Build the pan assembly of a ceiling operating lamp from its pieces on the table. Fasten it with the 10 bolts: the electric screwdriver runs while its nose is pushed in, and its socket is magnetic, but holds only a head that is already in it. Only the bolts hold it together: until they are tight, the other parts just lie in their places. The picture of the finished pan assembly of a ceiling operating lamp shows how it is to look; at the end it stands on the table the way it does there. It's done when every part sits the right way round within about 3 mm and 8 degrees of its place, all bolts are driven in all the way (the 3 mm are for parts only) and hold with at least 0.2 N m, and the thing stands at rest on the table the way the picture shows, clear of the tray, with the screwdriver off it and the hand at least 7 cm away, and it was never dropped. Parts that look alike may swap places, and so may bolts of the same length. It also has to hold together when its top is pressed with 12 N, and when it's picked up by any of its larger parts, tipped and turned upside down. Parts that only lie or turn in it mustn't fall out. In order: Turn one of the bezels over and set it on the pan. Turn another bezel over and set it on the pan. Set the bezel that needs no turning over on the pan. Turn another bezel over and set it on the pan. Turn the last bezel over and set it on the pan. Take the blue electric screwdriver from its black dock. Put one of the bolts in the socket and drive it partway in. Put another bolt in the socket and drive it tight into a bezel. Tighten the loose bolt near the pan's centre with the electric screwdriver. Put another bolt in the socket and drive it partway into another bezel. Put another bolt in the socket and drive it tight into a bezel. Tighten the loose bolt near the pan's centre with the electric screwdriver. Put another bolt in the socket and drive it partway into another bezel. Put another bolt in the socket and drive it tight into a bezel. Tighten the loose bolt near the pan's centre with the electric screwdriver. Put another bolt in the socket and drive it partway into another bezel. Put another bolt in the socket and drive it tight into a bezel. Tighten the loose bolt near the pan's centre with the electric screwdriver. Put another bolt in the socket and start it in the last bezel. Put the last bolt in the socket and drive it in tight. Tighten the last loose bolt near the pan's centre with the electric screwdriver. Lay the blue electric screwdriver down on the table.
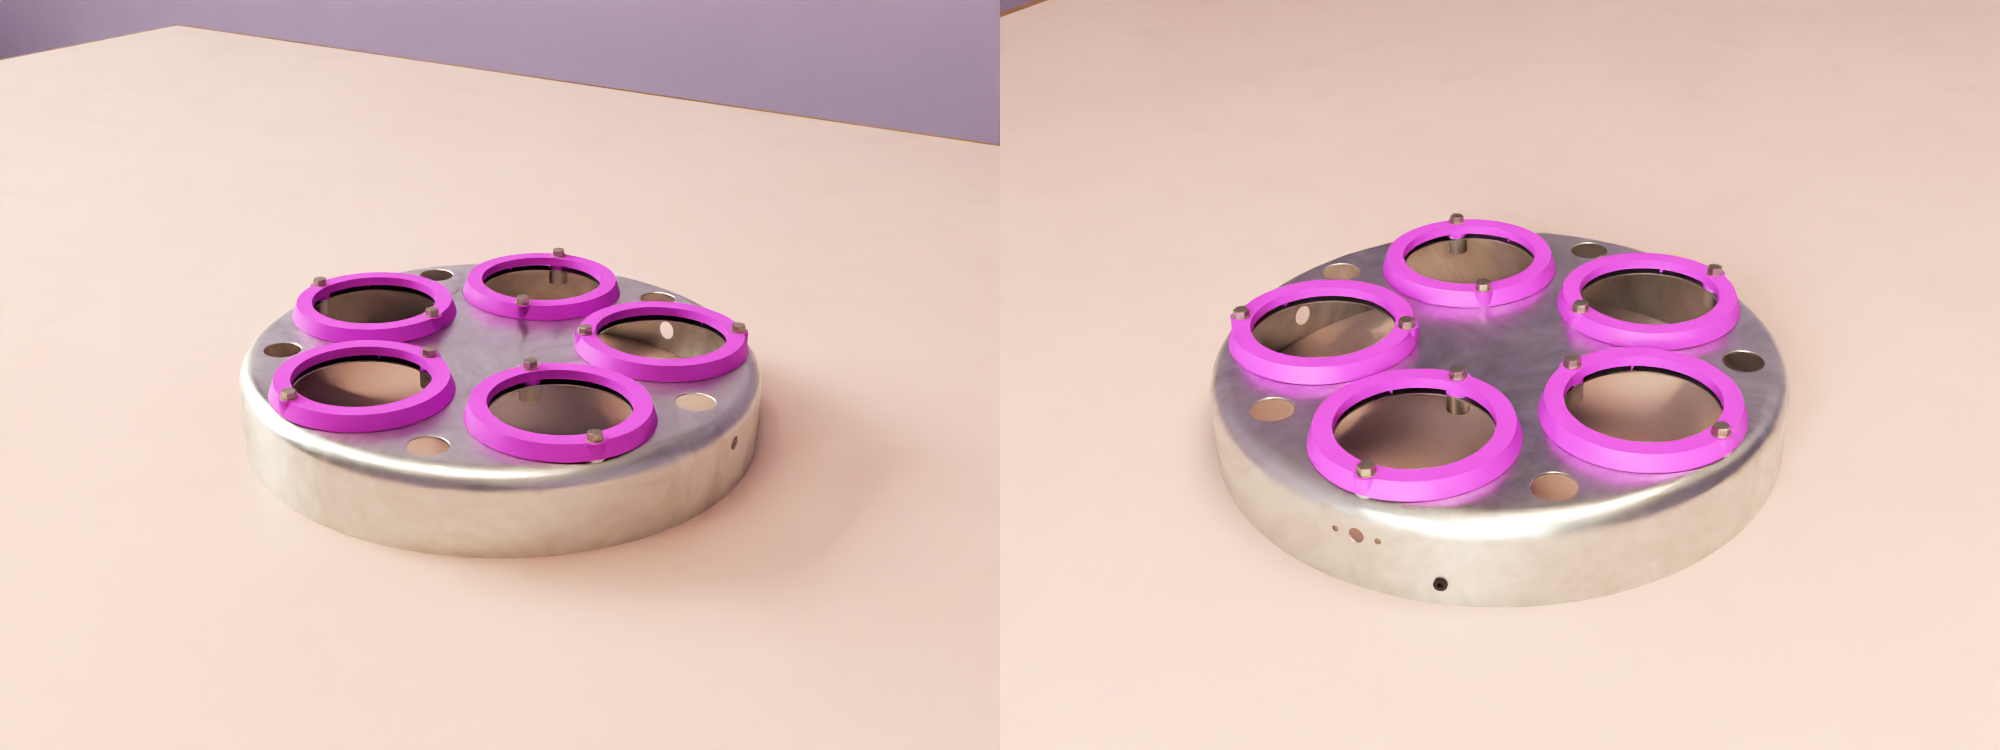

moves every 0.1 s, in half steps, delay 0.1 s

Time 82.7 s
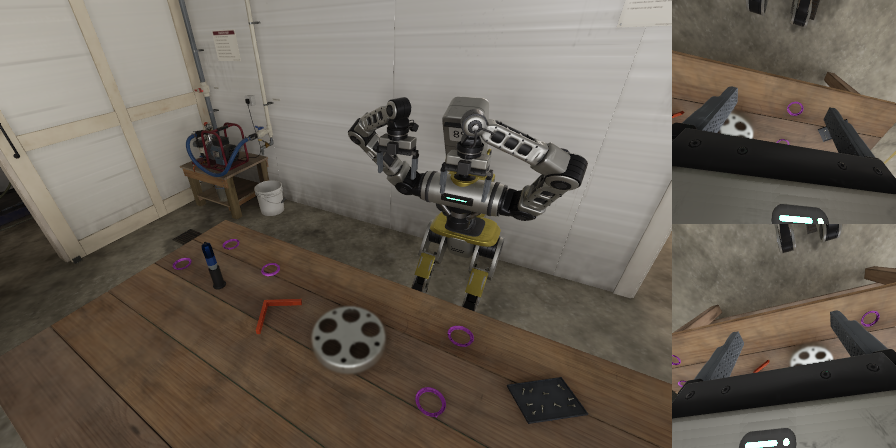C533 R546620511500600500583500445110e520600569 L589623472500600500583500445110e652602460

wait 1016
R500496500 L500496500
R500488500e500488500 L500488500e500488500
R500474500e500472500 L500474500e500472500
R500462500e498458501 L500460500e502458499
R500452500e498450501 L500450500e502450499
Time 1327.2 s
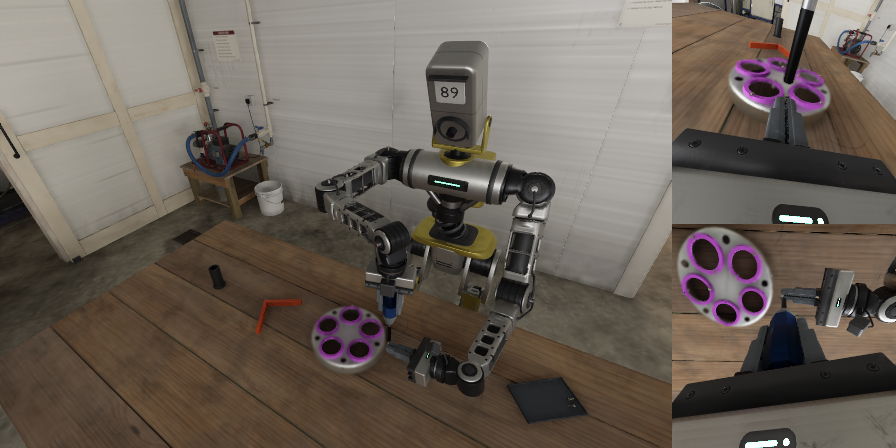C533 R525658396500600500594500467033e492610459 L525696398419517557558500582002e616675420

hold
hold
hold
hold
hold
hold
hold
hold
hold
hold
hold
hold
hold
L500500500
hold
hold
L500500500
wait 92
R501500502
R499506503
R498512504
R498514504
R499512503
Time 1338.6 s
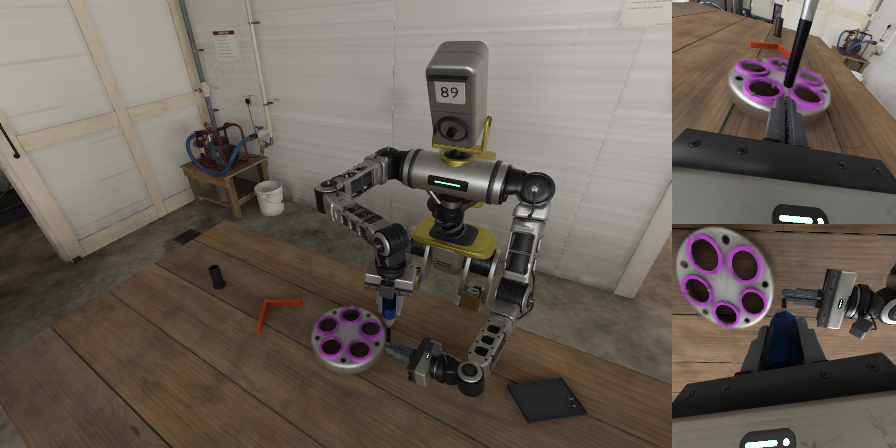C533 R525661396500600500594500467033e491611460 L525696398419517557558500582002e616675420

R499510503
R501506502
R500504500
R500504500
R500504500
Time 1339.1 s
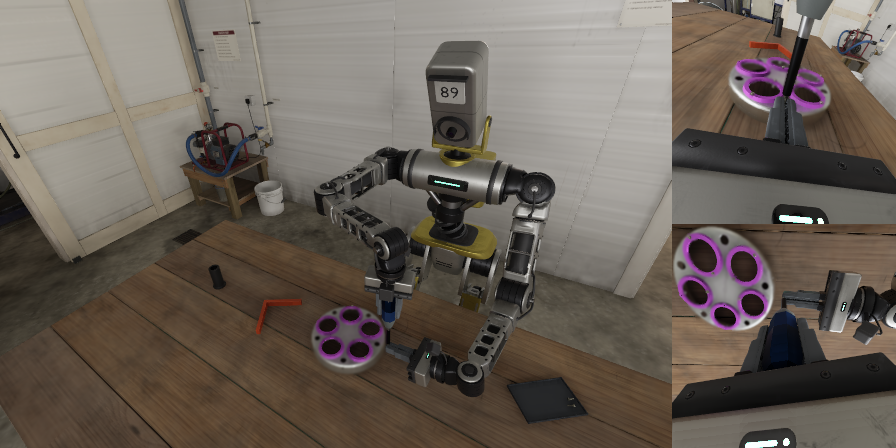C533 R525663397500600500594500467033e491612460 L525696398419517557558500582002e616675420

R500506500
R500508500
R501510502
R501512502
R500512500
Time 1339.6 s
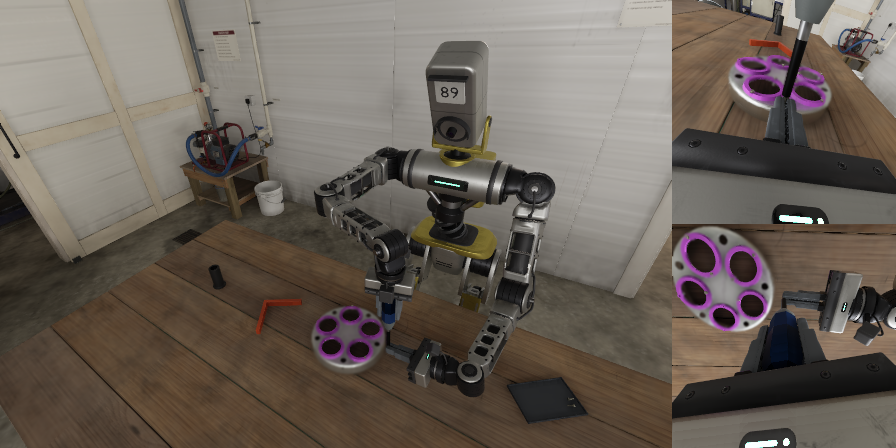C533 R525664397500600500594500467033e491613460 L525696398420518557558500582002e616675420

R498510501
hold
hold
hold
R500502500
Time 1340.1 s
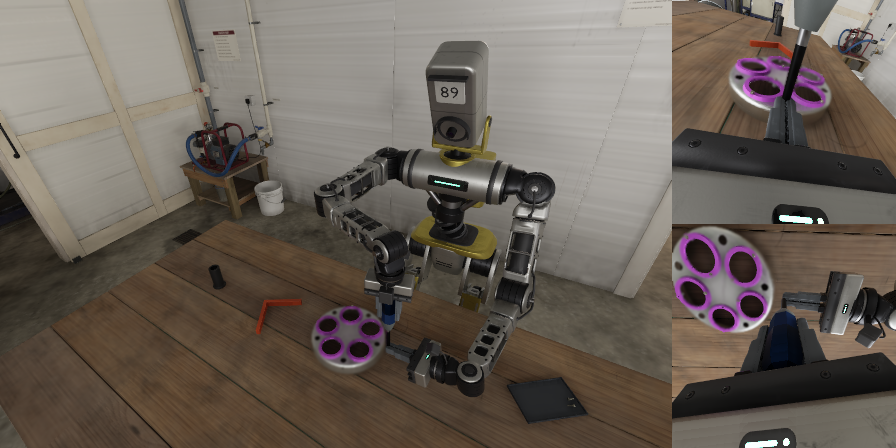C533 R525665397500600500595500467033e491613460 L525696398420517557558500582002e616675420

R500498500
R500496500
R501496502
L501498502501500502500
hold
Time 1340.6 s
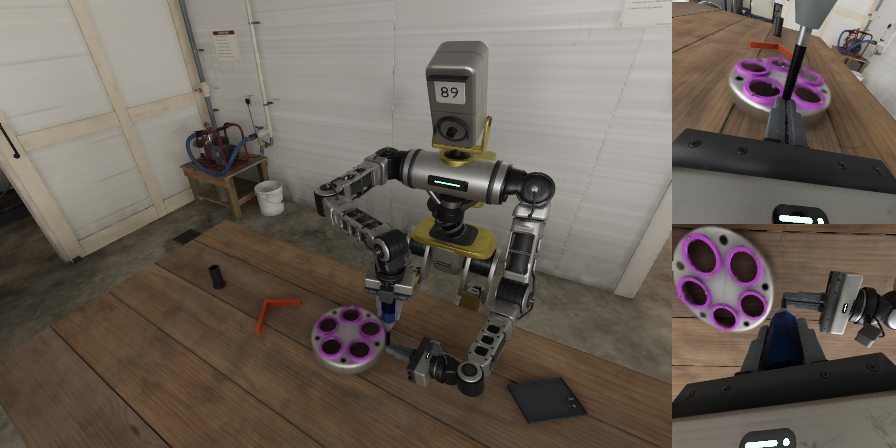C533 R525664397500600500594500467033e491613460 L525695398419516557558500582001e616675420

hold
hold
hold
hold
hold
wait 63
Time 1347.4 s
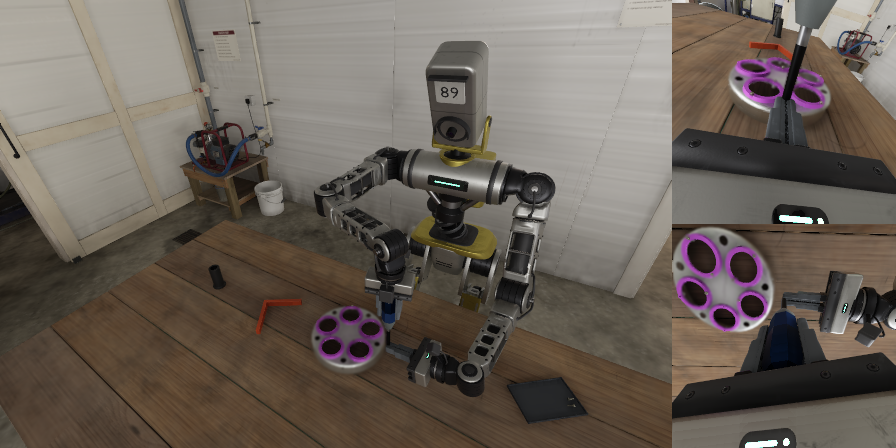C533 R525664397500600500594500467033e491613460 L525696398419516557558500582001e616676421

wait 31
L500500500500500500514
L500500500500500500510
L502500499
R492488505 L513494491497500499500
R479478511 L530484480494502499500
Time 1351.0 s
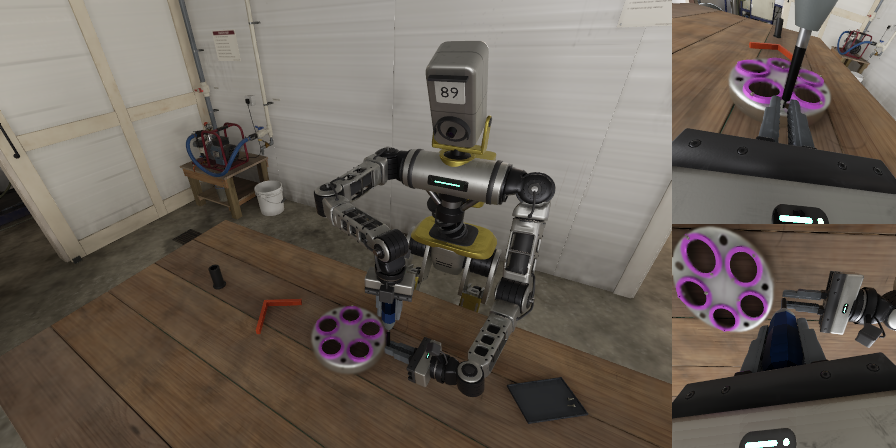C533 R525664397500600500594500467033e490613461 L525695397419516557558500582011e616676420

R454482525 L553484472478504493500
R433498539 L576490467456508488500
R420508550 L592500468436516482505
R417508552 L600508470423524477500
R415508553 L603514471420532473500
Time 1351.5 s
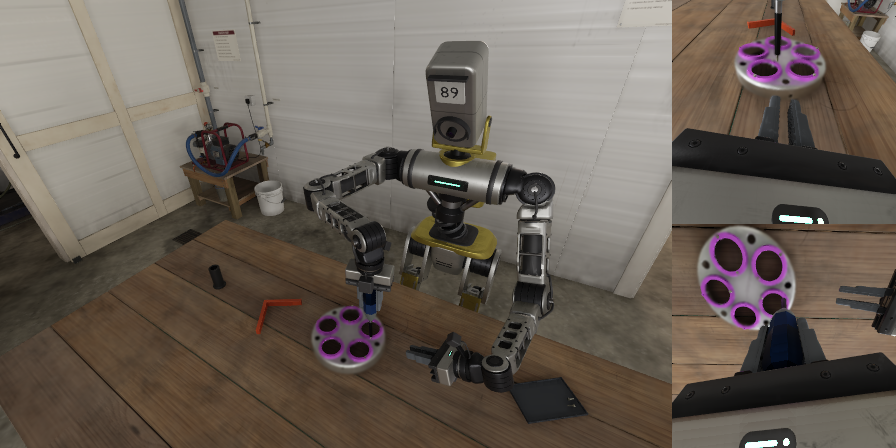C533 R510663406500600499594500467033e478614474 L543693389427545552565523572016e633674414

R415508553 L605514470424538471500
R415508553e462498570 L605510467428546471500
R415508553 L608506467433552470500
R417508552 L610504466439560473500
R420508550 L610504466446566476500
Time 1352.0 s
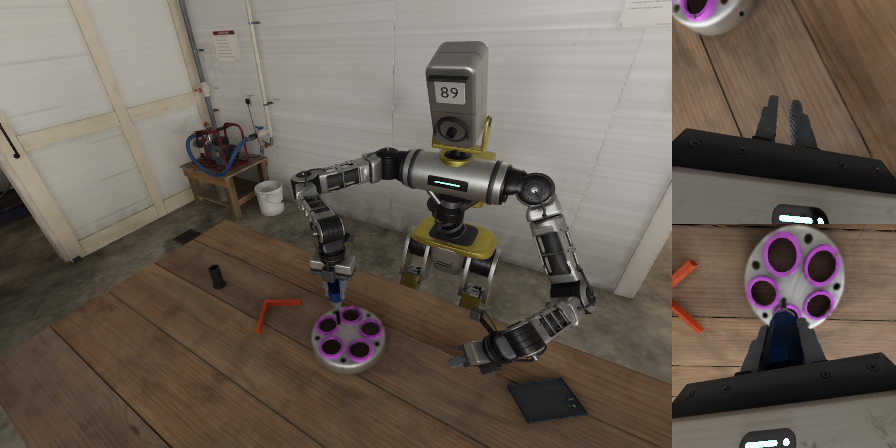C533 R487666421500600500594500467033e469615492 L572696381462588527592535516016e652664406

R439506538 L610504466454572477500
R459502525 L610502466462578479500
R479498511 L608500467471584485500
L607498470478586488500
L602498474483588492500
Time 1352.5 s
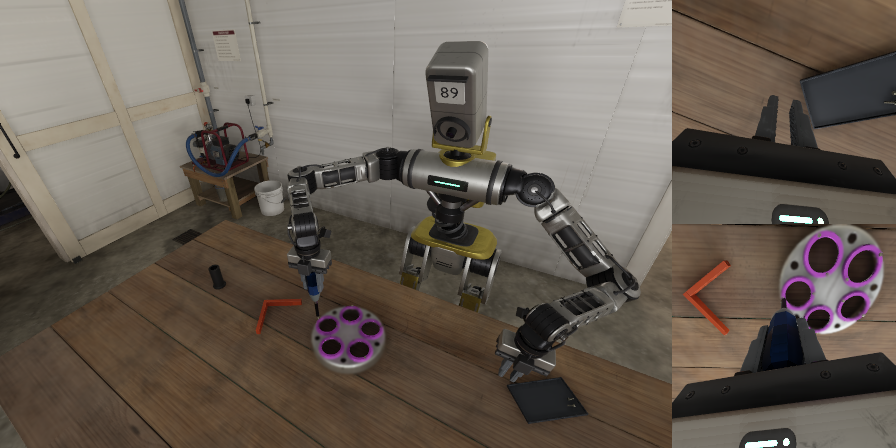C533 R475667428500600500594500467033e467615500 L601696372490599508580513442016e670650404

L598502471487590494500
L596502471491592497500
L597500472492590496500
L589510475494582494500
L575524479495570496500
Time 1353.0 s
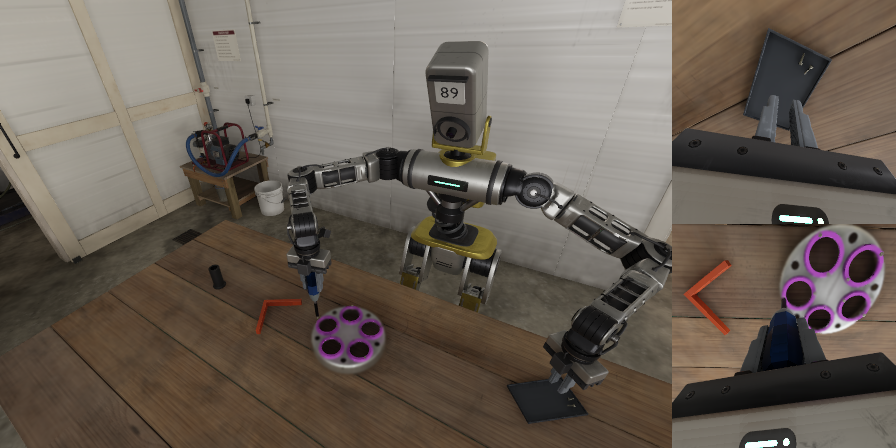C533 R475667428500600500594500467033e467615500 L627697364498600501512501401016e686632408

R500498500 L548532485498546497500
L522534493499520498500
L506524498500506500500
hold
L500502500
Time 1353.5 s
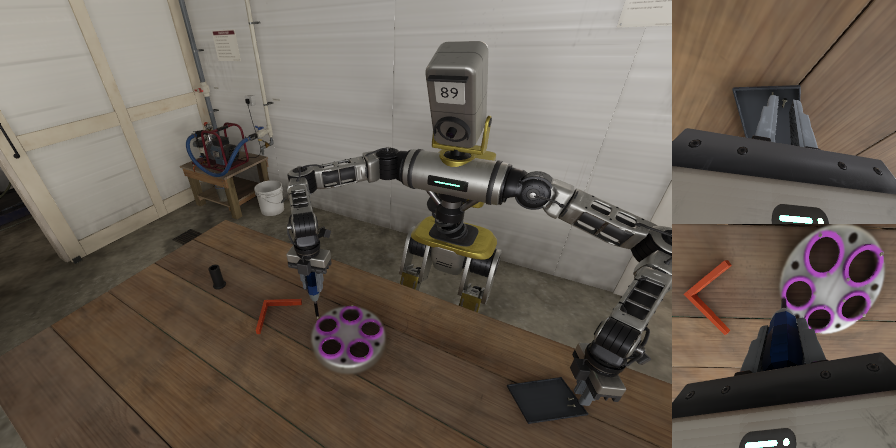C533 R475667428500600500594500467033e467615500 L636704361500600500484500401016e687631409

hold
hold
hold
hold
hold
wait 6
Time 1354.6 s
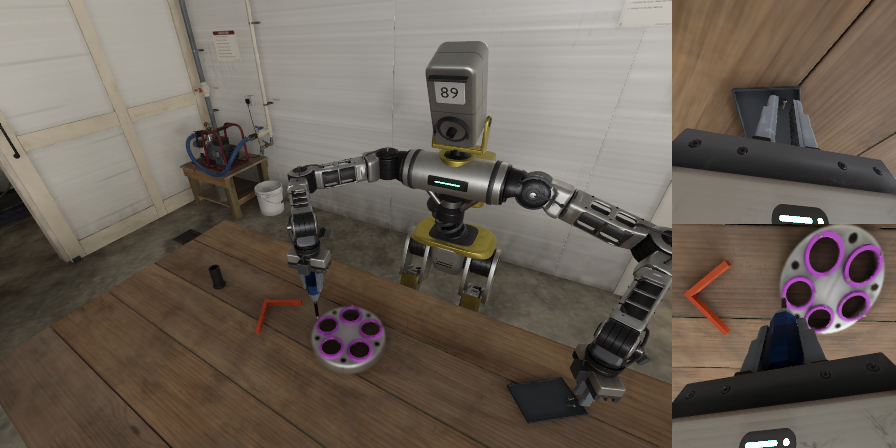C533 R475667428500600500594500467033e467615500 L636704362500600500484500401016e687631409

hold
hold
hold
hold
hold
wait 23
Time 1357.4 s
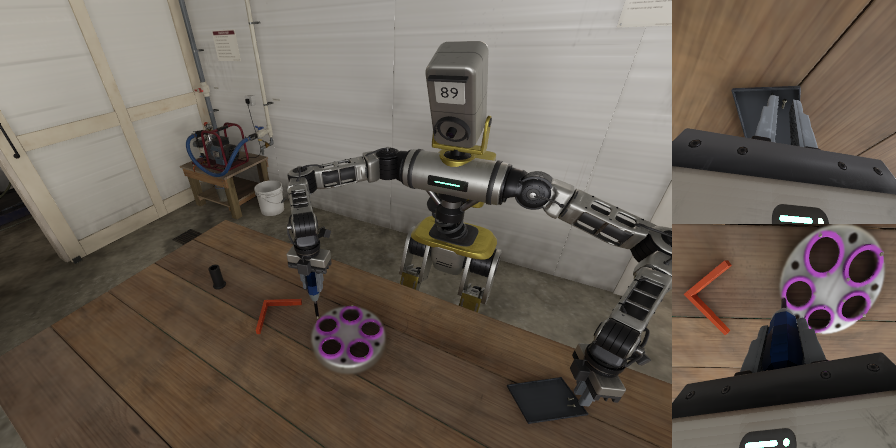C533 R475667428500600500594500467033e467615500 L636704362500600500484500401016e687631409

hold
hold
hold
hold
hold
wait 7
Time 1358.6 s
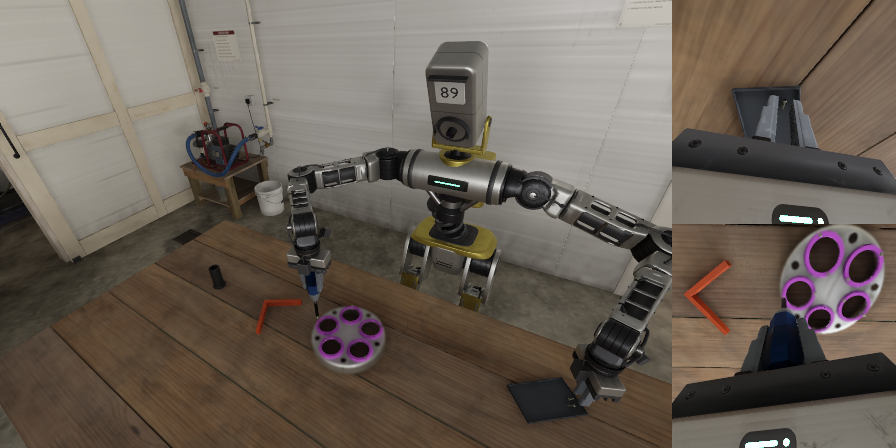C533 R475667428500600500594500467033e467615500 L636704362500600500484500401016e687631409

hold
hold
hold
hold
hold
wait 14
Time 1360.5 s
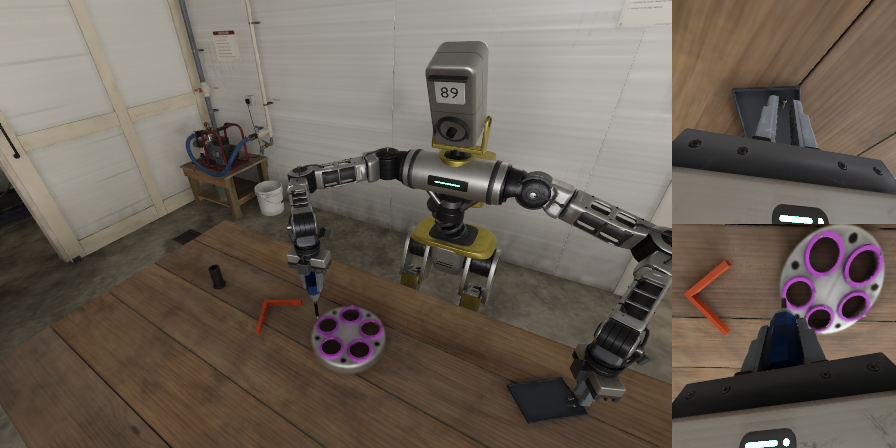C533 R475667428500600500594500467033e467615500 L636704362500600500484500401016e687631409

hold
hold
hold
hold
hold
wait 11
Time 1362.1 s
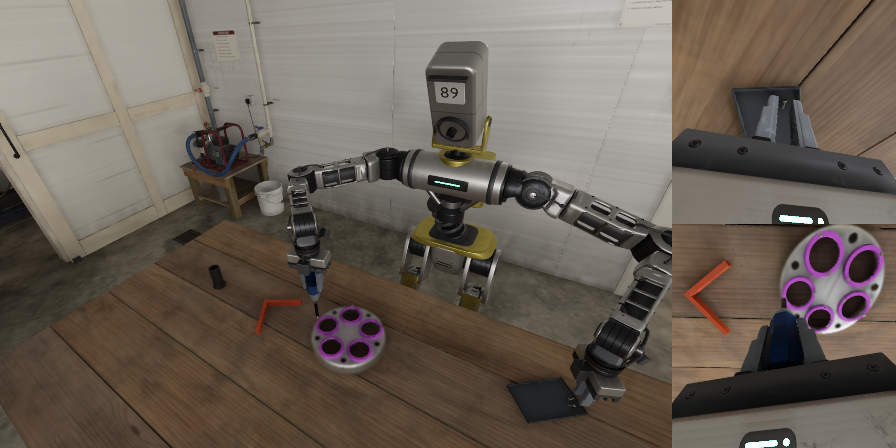C533 R475667428500600500594500467033e467615500 L636704362500600500484500401016e687631409

hold
hold
hold
hold
hold
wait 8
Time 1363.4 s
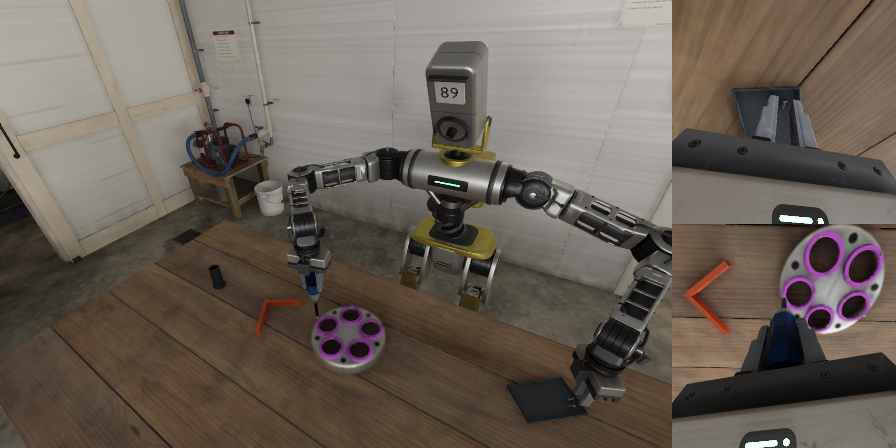C533 R475667428500600500594500467033e467615500 L636704362500600500484500401016e687631409

hold
hold
hold
hold
hold
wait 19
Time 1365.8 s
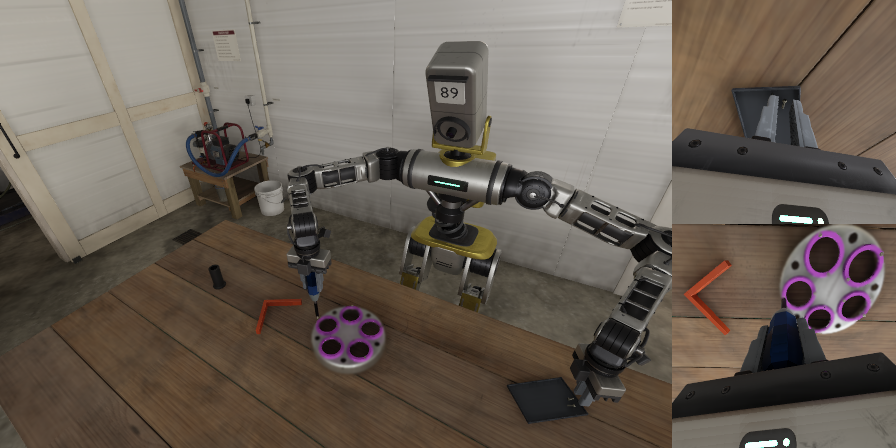C533 R475667428500600500594500467033e467615500 L636704362500600500484500401016e687631409

hold
hold
hold
hold
hold
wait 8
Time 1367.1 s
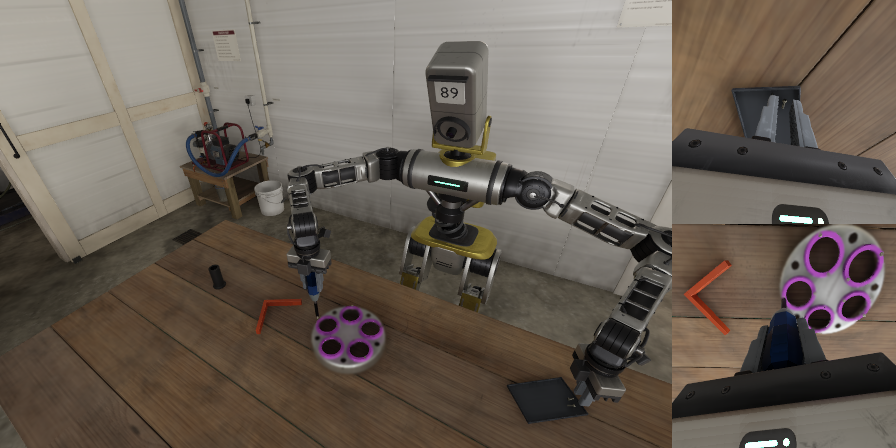C533 R475667428500600500594500467033e467615500 L636704362500600500484500401016e687631409

hold
hold
hold
hold
hold
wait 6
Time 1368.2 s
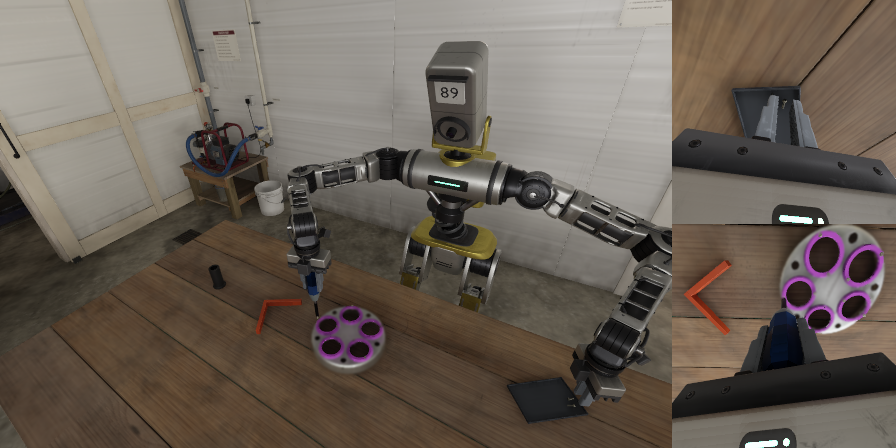C533 R475667428500600500594500467033e467615500 L636704362500600500484500401016e687631409

hold
hold
hold
hold
hold
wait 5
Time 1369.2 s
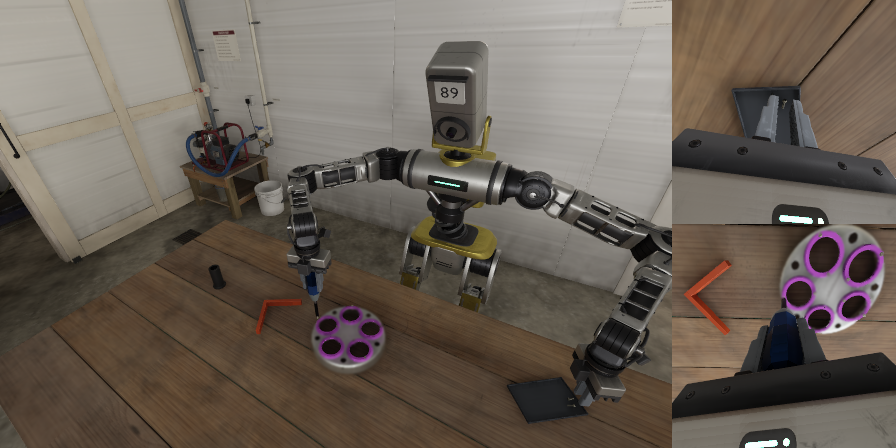C533 R475667428500600500594500467033e467615500 L636704362500600500484500401016e687631409

hold
hold
hold
hold
hold
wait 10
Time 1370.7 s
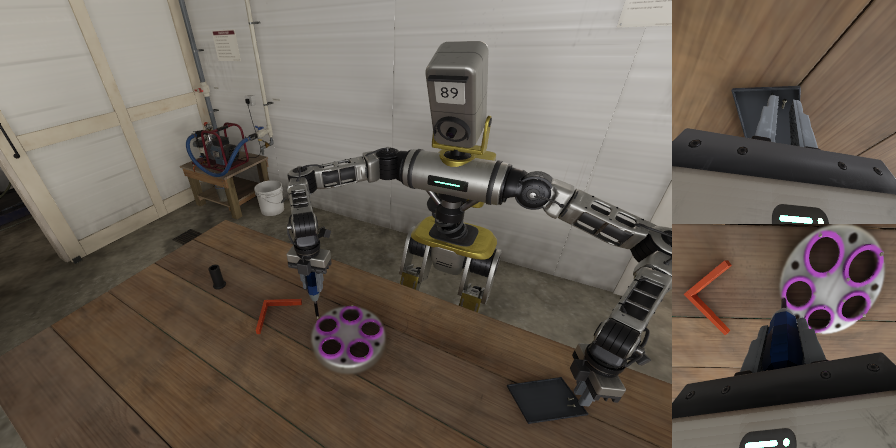C533 R475667428500600500594500467033e467615500 L636704362500600500484500401016e687631409

hold
hold
hold
hold
hold
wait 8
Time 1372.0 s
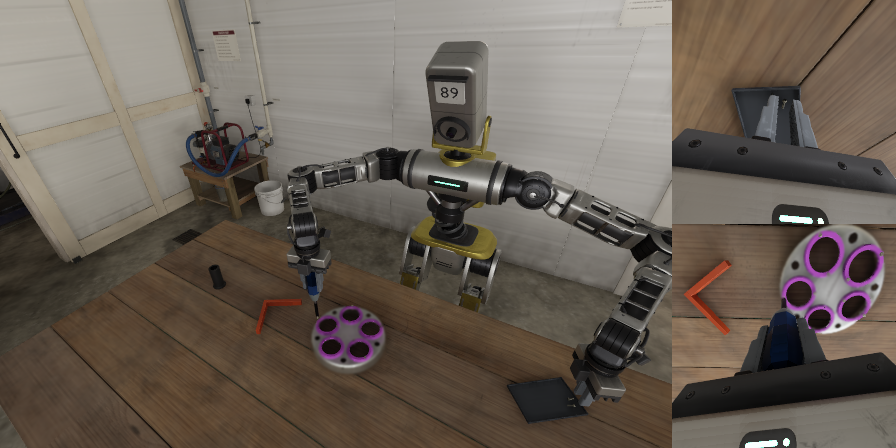C533 R475667428500600500594500467033e467615500 L636704362500600500484500401016e687631409

hold
hold
hold
hold
hold
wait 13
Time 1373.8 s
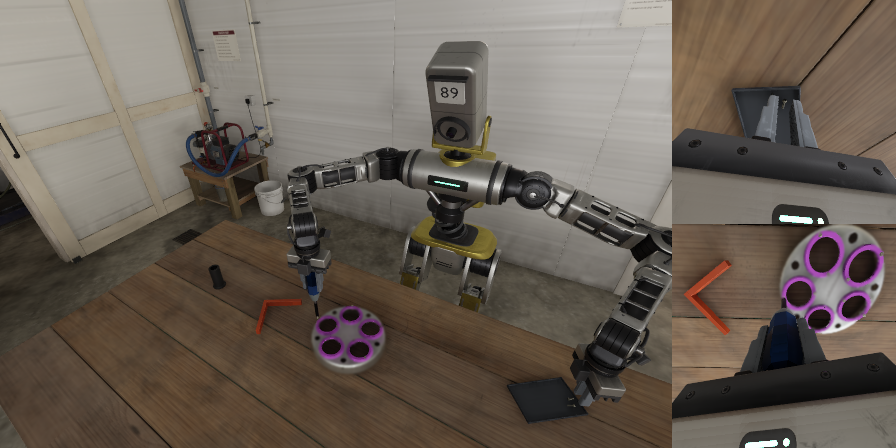C533 R475667428500600500594500467033e467615500 L636704362500600500484500401016e687631409

hold
hold
hold
hold
hold
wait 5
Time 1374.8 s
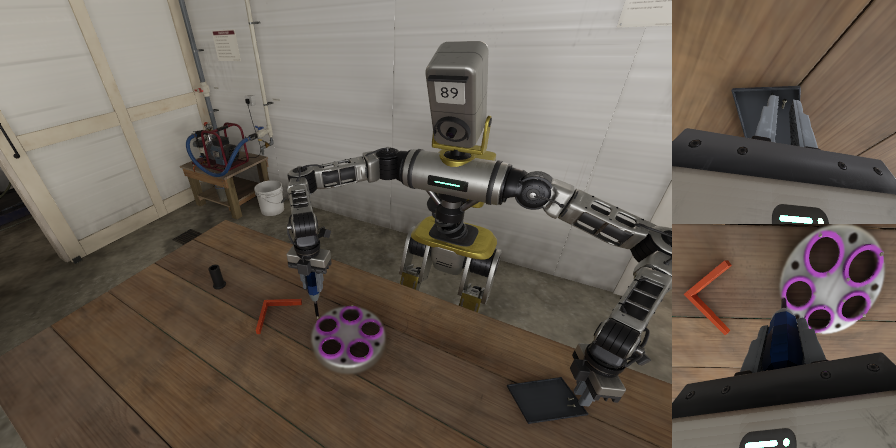C533 R475667428500600500594500467033e467615500 L636704362500600500484500401016e687631409

hold
hold
hold
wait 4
R500498500 L498500501500498500500
R500504500 L496504501500490500500
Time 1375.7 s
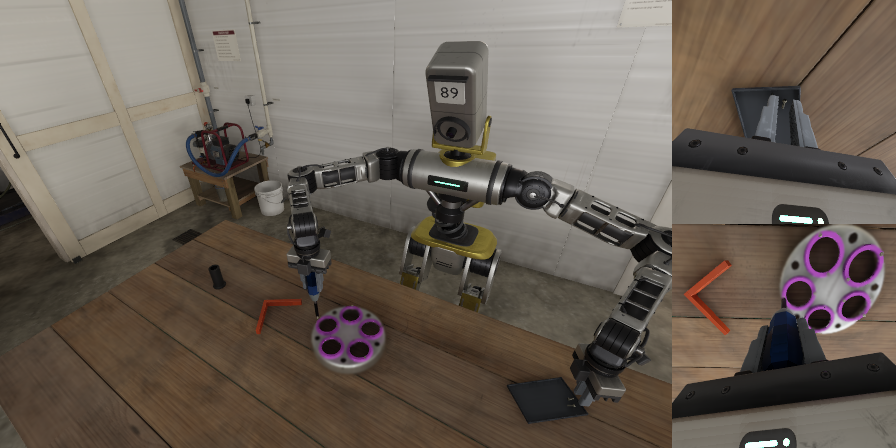C533 R475667428500600500594500467033e467615500 L636704362500600500484500401016e687631409

R500512500 L490510499500478500497
R500512500 L483518499500466500507
R499508498 L479522497500460500500
R500504500 L482520498500464500500
R500502500 L486516497499472498500
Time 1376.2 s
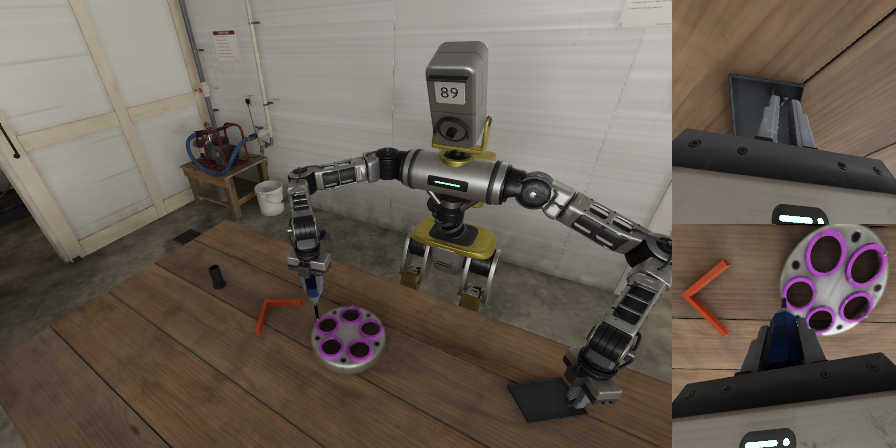C533 R474670428500600500594500467033e467617500 L632708361500600500510500400013e684638409

R502500499 L490514499500484500500
R503498498 L496512501498494501500
R504498499 L498508501
R502498503 L500504500500500500500
R501498504 L500504500
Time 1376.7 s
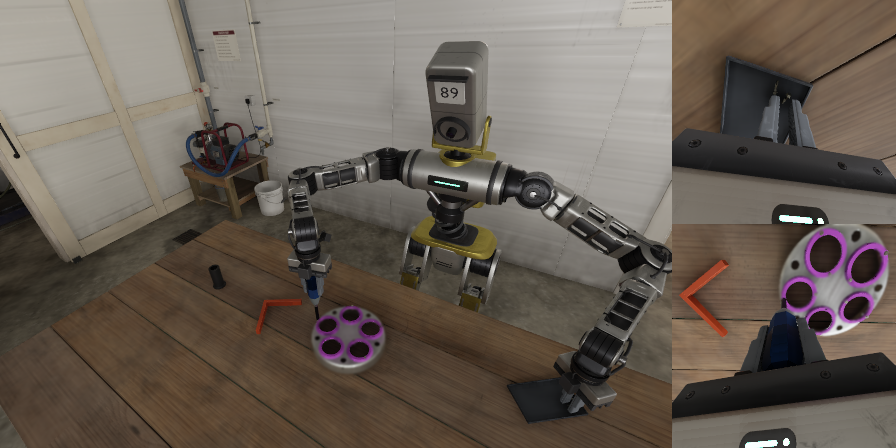C533 R475670428500600500594500467033e467617500 L630711361500600499520500402013e683640409

R498498504 L500504500
R496496501 L500504500
R494496499
R497498495 L500502500
R501498494
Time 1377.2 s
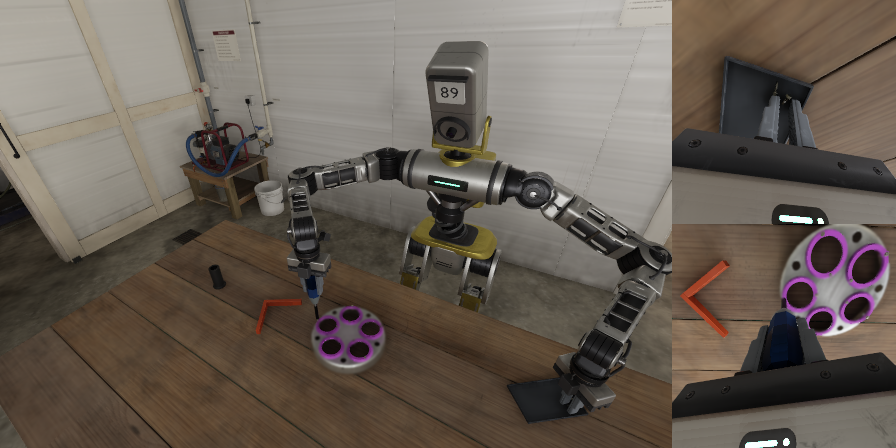C533 R474670428500600500594500467033e467617500 L630712361500600500520500402013e682641409

R505498497
R506498498
R504498502
R503498505
R499500503e498494504
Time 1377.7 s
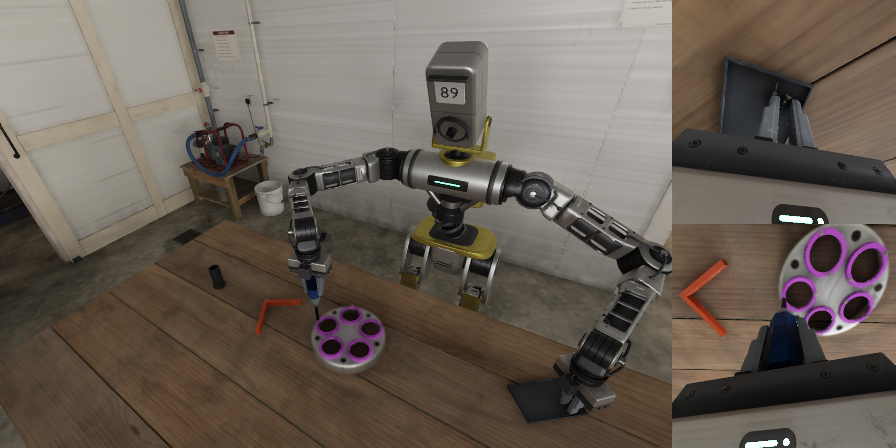C533 R475670428500600500594500467033e467617500 L630712361500600500520500402013e682641409

R497500499 Le500498500
Re500498500
hold
hold
hold
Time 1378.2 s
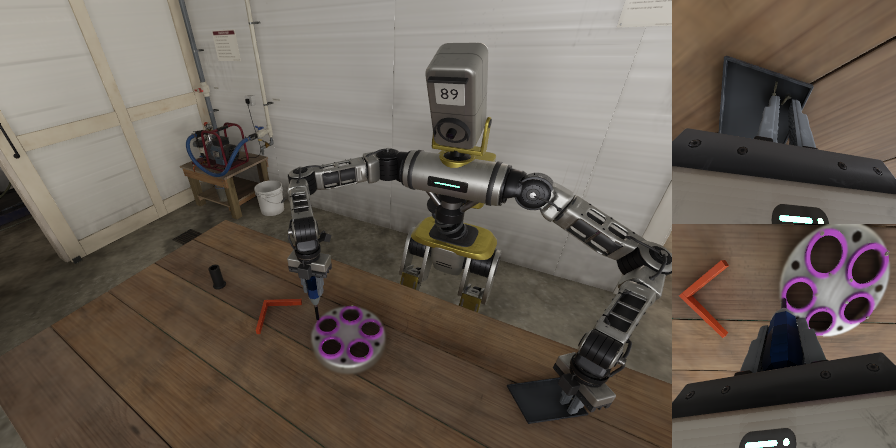C533 R475671428500600500594500467033e467616500 L630712361500600500520500402013e682641408

hold
hold
hold
R500498500
hold
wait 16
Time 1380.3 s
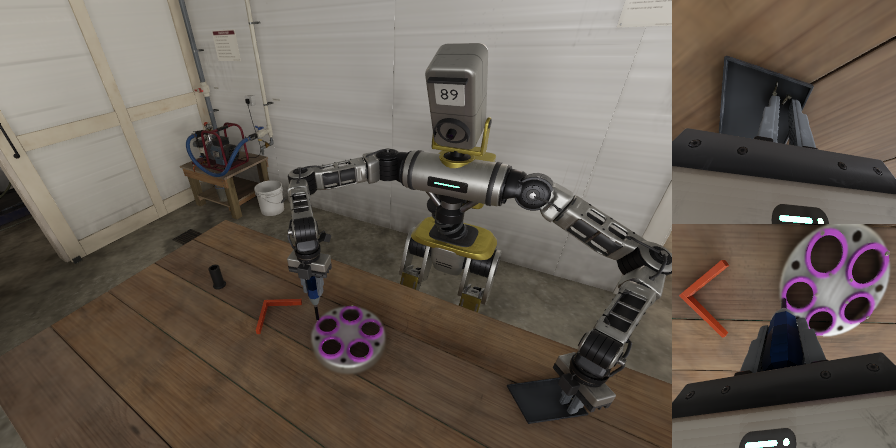C533 R475671428500600500594500467033e467616500 L630712361500600500520500402013e682641408

hold
hold
hold
hold
hold
hold
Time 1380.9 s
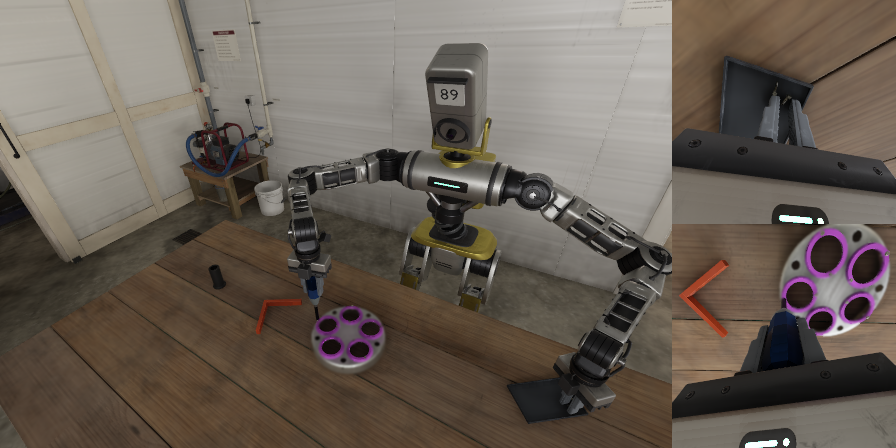C533 R475671428500600500594500467033e467616500 L630712361500600500520500402013e682641408

hold
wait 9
L501500502500500500487
R501500502 L501502502
R502500503
R502500503
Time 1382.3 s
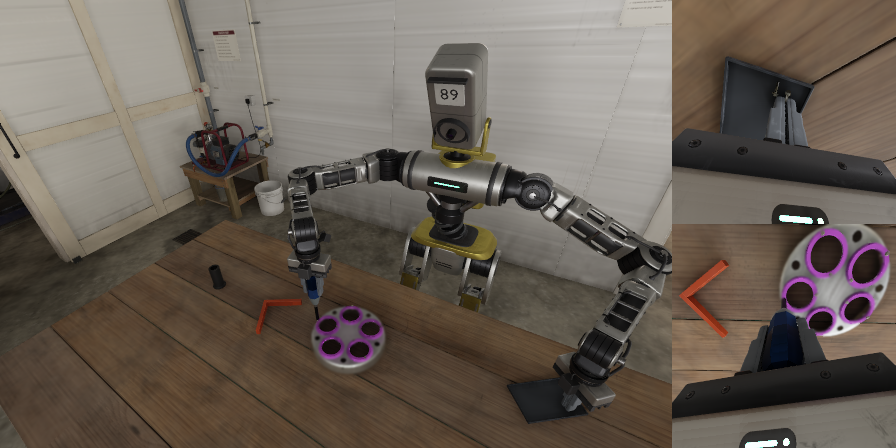C533 R475671428500600500594500467033e467616500 L630712361500600500520500402002e683641409

R501500502
hold
R500500500
R500502500
R500502500
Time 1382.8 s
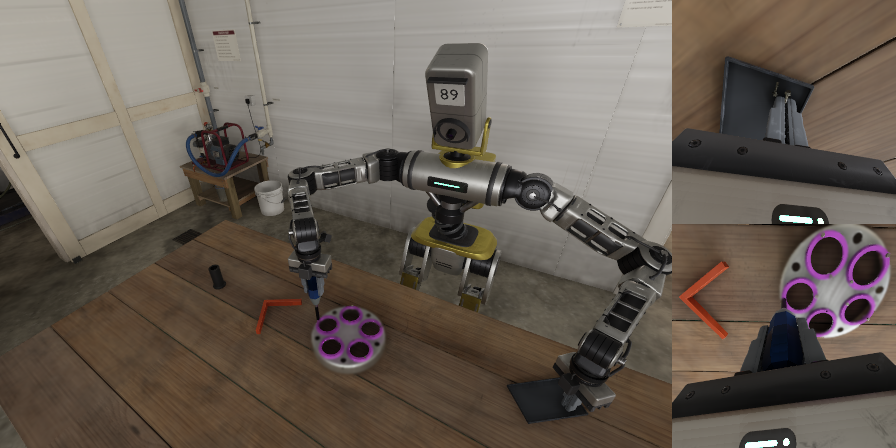C533 R475672428500600500594500467033e467617500 L630712361500600500520500402002e683641409

hold
R500502500
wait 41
L500488500
L500466500500498500500
R502500499 L478450507502488503500
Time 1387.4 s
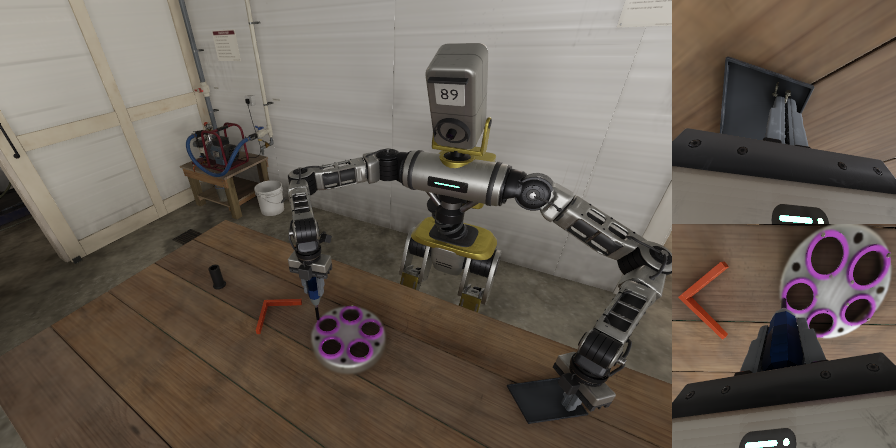C533 R475672428500600500594500467033e467617500 L630710361500600500520500402002e683640408

L447446518508474509500
R503502501 L420460528513460513500
L408480539517452515500
R501500502 L402494543517450515500
R499500503 L400496541519450514500
